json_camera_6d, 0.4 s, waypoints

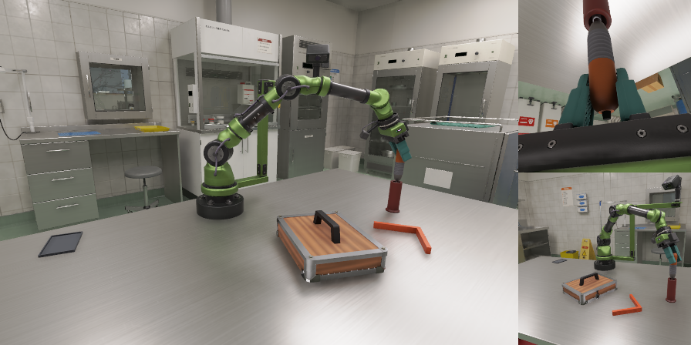R 505 -59 974, 50 83 24, -5 -25 97, 30. Camera 386, 1 -97 -25
{"arm": {"position": [0.505, -0.059, 0.974], "rotation": [-0.867, 0.491, 0.082, -0.051, -0.253, 0.966], "gripper": 0.030}}

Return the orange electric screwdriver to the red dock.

{"arm": {"position": [0.504, -0.043, 0.979], "rotation": [-0.867, 0.492, 0.081, -0.052, -0.252, 0.966], "gripper": 0.048}}
